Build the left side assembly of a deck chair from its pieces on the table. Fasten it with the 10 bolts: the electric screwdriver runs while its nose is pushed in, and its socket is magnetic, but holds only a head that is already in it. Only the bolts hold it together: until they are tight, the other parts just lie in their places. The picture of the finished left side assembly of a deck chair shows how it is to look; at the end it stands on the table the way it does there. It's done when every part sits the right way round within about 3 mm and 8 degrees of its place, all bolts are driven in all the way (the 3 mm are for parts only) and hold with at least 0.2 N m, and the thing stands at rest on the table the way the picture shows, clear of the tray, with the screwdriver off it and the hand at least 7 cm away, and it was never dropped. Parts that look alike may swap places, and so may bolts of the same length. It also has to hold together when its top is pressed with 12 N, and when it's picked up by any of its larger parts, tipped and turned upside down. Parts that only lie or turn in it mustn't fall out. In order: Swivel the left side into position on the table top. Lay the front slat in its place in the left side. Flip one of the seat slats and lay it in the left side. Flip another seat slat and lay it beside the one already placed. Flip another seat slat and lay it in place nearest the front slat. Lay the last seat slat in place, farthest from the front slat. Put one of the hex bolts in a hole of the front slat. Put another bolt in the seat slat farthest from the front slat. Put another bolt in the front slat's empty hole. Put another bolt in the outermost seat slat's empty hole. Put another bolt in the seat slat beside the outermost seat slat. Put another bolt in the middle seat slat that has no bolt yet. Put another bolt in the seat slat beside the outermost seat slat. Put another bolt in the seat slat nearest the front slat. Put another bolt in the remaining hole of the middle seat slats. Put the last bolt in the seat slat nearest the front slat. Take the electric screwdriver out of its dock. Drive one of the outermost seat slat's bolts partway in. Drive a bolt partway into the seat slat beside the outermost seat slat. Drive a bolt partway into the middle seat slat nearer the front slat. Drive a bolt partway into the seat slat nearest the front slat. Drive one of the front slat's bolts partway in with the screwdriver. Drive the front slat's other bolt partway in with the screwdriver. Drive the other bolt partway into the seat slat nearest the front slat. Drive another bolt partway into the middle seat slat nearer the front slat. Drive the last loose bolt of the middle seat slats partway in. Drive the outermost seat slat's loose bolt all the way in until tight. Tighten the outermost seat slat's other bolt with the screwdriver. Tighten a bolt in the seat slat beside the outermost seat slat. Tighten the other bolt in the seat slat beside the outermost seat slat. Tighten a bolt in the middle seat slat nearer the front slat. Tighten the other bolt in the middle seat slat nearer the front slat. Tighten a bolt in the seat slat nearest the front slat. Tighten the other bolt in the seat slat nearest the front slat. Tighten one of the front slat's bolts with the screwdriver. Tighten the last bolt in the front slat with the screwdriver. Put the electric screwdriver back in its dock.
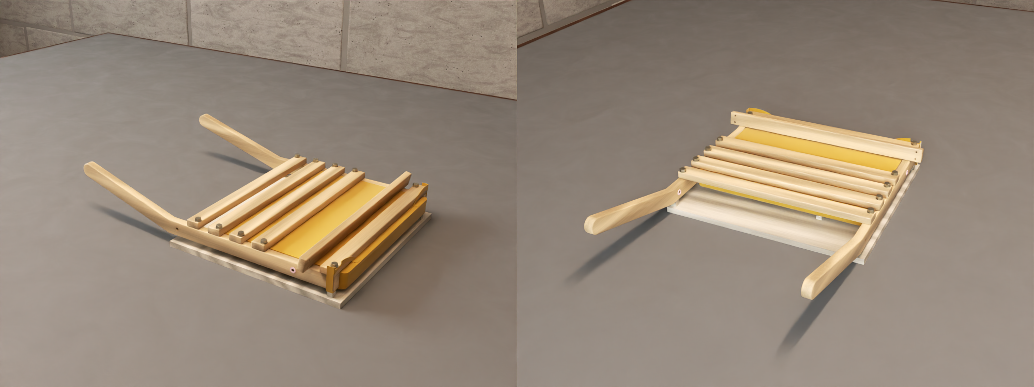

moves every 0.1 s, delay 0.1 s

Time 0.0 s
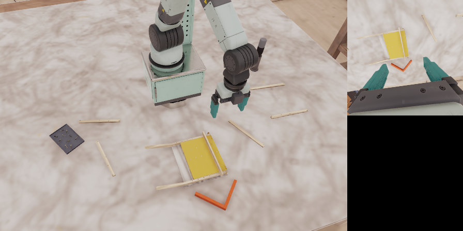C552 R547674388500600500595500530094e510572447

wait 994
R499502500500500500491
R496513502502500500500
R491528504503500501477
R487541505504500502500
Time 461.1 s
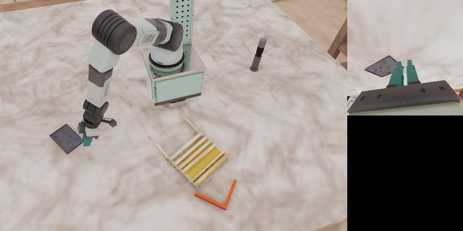C552 R401737395461591485541503409014e457608409

R449505519496503504500e467513512
R450504519497503504496
R460509515498503504500
R478518508
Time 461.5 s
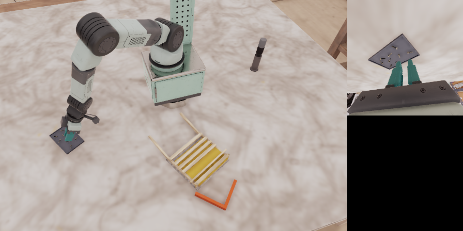C552 R378740404454587483536501407013e440616415

R492518503499500501500
R498508501
R500502500
hold
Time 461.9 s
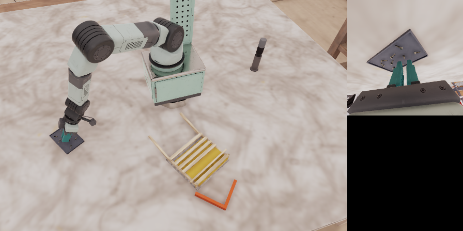C552 R375745405453587482536500407013e437620414

hold
hold
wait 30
R500502500
R500506500500501500500
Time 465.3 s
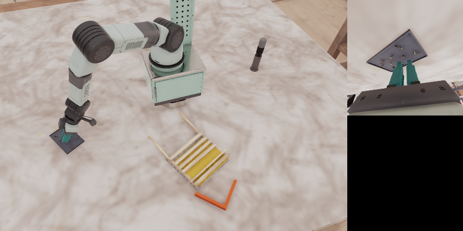C552 R376745404453587482536500407013e437620414

R501508501
R501507501
R500505500
R500504499
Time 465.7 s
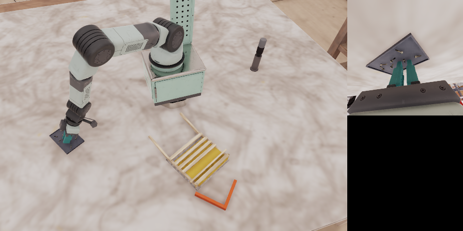C552 R376748405453587483535500406013e437623412

R500503500
hold
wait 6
R500500500500500500496
hold
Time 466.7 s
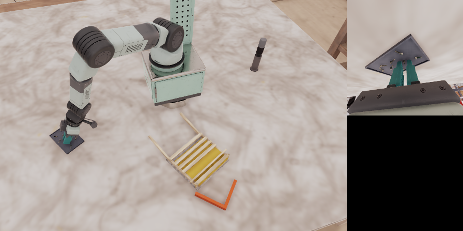C552 R376749405453587483535500406013e437624412

R500500500500500500496
R500500500500500500497
hold
hold
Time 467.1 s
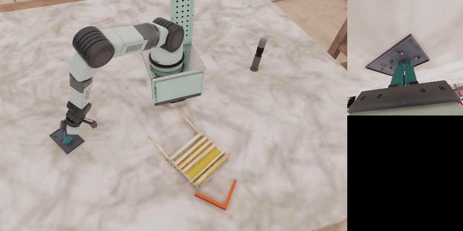C552 R376749405453587483535500406009e437624412

hold
hold
R500500500500500500497
hold
hold
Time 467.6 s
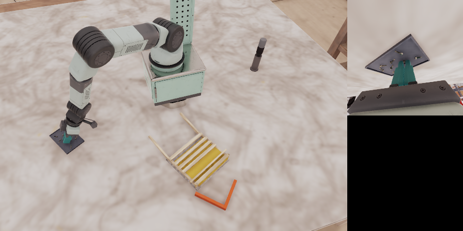C552 R376749405453587483535500406006e437624412

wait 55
R500493500
R500482499
R510478497503499497500
R526480494506498492500
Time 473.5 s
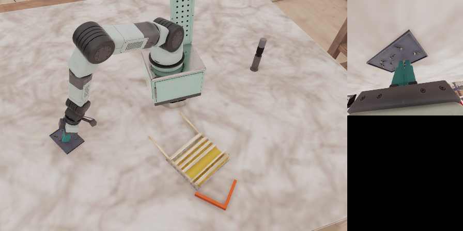C552 R376744404454587483535500406006e438621413

R539486490509497489500
R545492487511497488500
R549496485511497487500
R549496486511497486500
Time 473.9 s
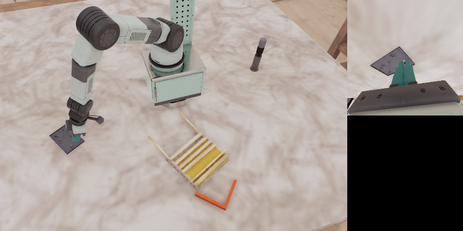C552 R394739400469595494539507408006e443610416

R548496487511496486500
R549496486510496485500
R548498487510497485500
R547498486510497485500
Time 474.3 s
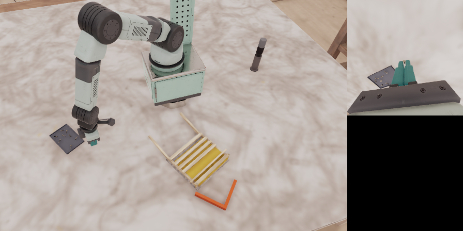C552 R415737394489599508546512412006e445606417

R547498486510496485500
R548497486509496485500
R548497486509497485500
R551497485509497484500
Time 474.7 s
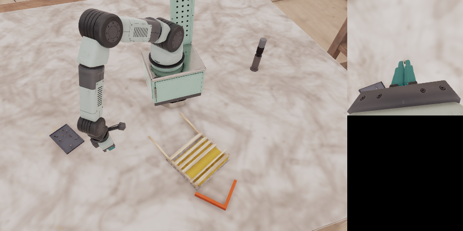C552 R439735387513596525555514418006e446610414

R549498486508497485500
R547499486508497485500
R548499486508497484500e499524487
R548498487508497484500
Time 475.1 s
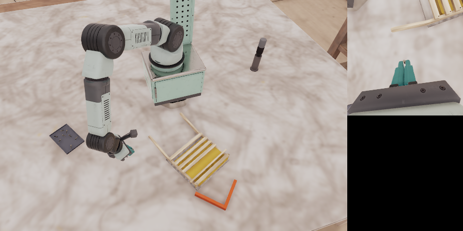C552 R458735382530588536561511422006e447616409

R547497487508497485500
R546497487507498485500
R547498488507498484500
R548498488507498484500
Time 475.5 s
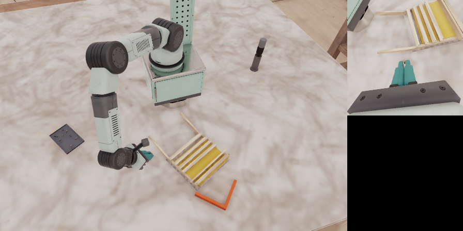C552 R481733376550572549567504426006e449630401

R537504491505498488500
R520515495503499493500e502529492
R508516498
R502508499
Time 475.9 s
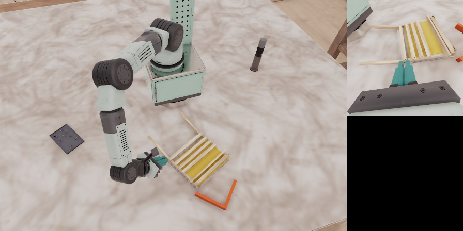C552 R492737373557562554569500427006e451640397

hold
hold
hold
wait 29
R502500503
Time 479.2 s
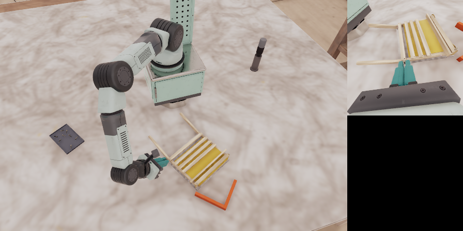C552 R492738373557563553568500427006e451642397

R508502509
R511504512
R509506510
R504507505
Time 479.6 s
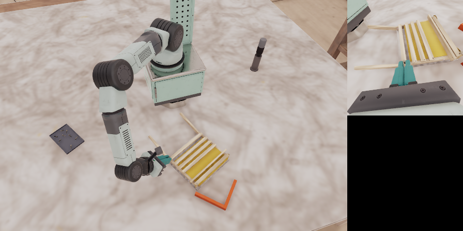C552 R495739377557563553568500427006e452640397

R501507501
R500506500
R500504500
R500502499
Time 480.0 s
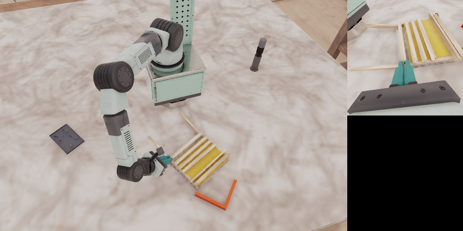C552 R496742377557563553568500427006e452642397

R500502499
R500502500
R500502500
R500502500
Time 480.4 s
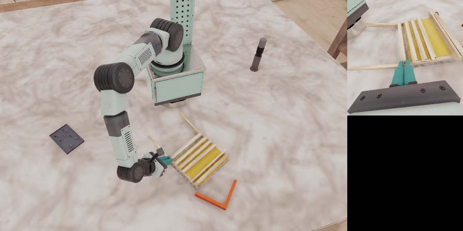C552 R496743377557563553568500427006e452643397

hold
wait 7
R501500500
R502501499
R502500499
